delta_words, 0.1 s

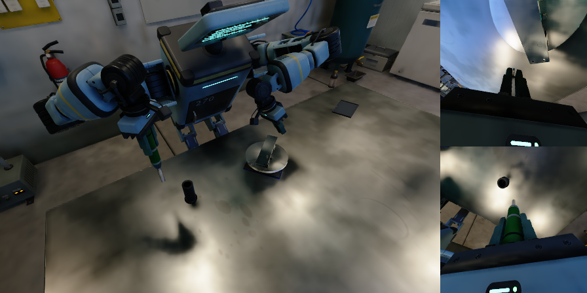R -215 392 436, 0 100 0, -21 0 -98, 29. L 217 539 667, 49 87 -3, -41 27 87, 8. Base. Camera 674, -4 68 73, 100 5 0

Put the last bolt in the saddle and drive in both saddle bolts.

R up 1 close 29 L left 37 near 30 tipaway 5 cw 18 tipright 2 close 8
